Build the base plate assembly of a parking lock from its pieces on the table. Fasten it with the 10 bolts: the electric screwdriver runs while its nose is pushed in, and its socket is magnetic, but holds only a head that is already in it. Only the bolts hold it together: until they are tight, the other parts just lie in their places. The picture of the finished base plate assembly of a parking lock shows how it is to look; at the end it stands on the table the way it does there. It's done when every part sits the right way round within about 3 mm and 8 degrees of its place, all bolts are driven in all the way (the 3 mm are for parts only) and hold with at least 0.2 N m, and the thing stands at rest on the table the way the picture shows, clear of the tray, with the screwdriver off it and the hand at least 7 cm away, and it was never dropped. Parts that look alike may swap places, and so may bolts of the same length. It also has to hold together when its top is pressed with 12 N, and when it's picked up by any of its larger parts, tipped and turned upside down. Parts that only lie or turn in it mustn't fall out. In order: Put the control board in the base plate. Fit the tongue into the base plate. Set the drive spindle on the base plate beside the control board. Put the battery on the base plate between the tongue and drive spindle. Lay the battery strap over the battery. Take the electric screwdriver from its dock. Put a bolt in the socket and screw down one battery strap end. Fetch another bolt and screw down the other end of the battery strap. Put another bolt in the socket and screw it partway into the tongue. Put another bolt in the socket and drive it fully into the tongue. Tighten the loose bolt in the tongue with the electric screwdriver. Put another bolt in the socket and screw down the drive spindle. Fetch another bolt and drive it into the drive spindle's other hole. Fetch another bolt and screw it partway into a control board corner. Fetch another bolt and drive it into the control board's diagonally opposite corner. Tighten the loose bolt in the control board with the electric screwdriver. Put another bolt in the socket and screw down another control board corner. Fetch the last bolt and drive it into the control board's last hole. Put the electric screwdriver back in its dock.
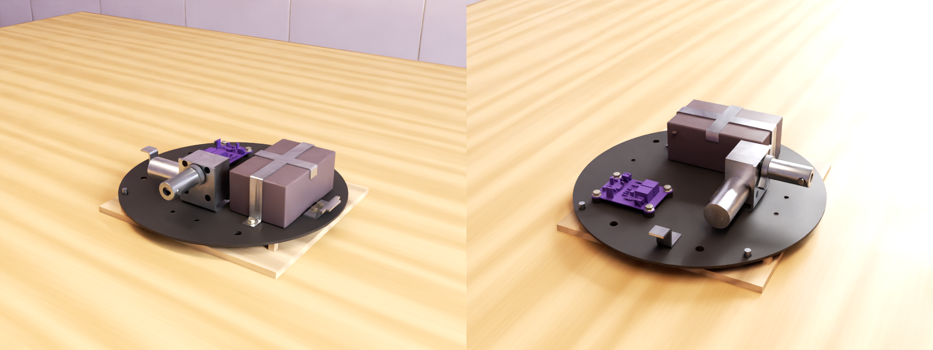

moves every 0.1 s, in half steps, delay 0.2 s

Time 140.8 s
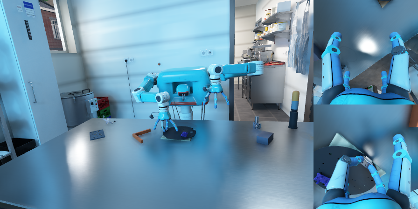C514 R505614524500600501539499592019t500485622i578500621m500517622r422500621e463564584 L589580527499600501405499532126t500573623i573500623m500427623r427500623e658532546

R501474501r501500500
R500478503
R500486503
hold
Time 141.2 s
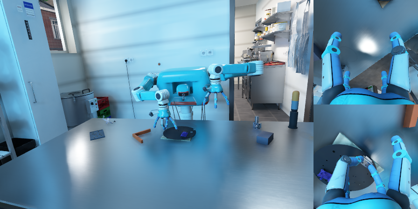C514 R505609524500600501539499592019t500485622i575500622m500517622r425500622e463562583 L589580527499600501405499532126t500573623i573500623m500427623r427500623e658532546

hold
hold
hold
hold
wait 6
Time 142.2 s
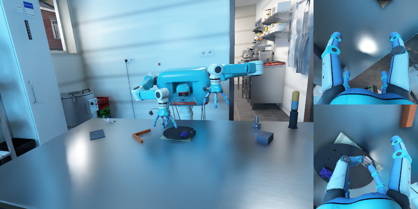C514 R505609524500600501539499592019t500485622i575500622m500517622r425500622e463561583 L589580527499600501405499532126t500573623i573500623m500427623r427500623e658532546

hold
hold
hold
hold
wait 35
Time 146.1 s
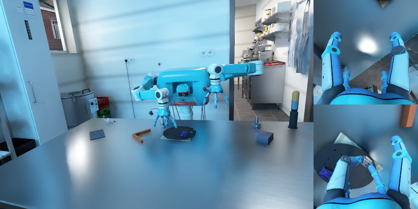C514 R505609524500600501539499592019t500485622i575500622m500517622r425500622e463561583 L589580527499600501405499532126t500573623i573500623m500427623r427500623e658532546

hold
R500502500500498500500
R500508497501496501500
R500512497501496501500
R500512497500496500500
R499510499500496500500
hold
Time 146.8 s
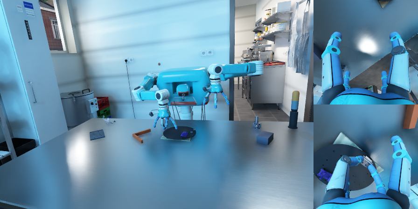C514 R505611523500600502537499593019t500485622i575500622m500517622r425500622e464562583 L589580527499600501405499532126t500573623i573500623m500427623r427500623e658532546

R501498501
hold
hold
hold
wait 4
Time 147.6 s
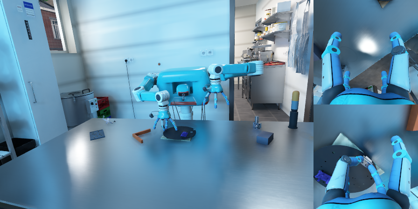C514 R505613523500600502536499593019t500485622i575500622m500517622r425500622e464562583 L589580527499600501405499532126t500573623i573500623m500427623r427500623e658532546

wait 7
Rt500509496m500486494
R500502500501500499500t500507497m500489495
R500506500503498497500t500506497m500491496
R501506501t500505498i501500500m500493497r499500500
R500504503t500504498i503500499m500494497r498500499
R500502503i504500498r496500498
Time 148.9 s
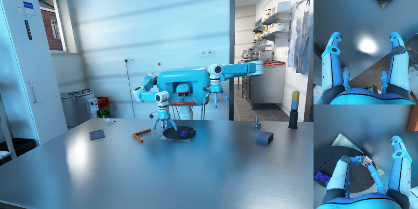C514 R505614523501600503535497594019t500485623i575500622m500517623r425500622e465563583 L589580527499600501405499532126t500573623i573500623m500427623r427500623e658532546

Ri505500498m500495498r495500498
R501500501t500503499i505500498r495500497
Ri505500498m500496498r496500498
Ri503500498r497500498
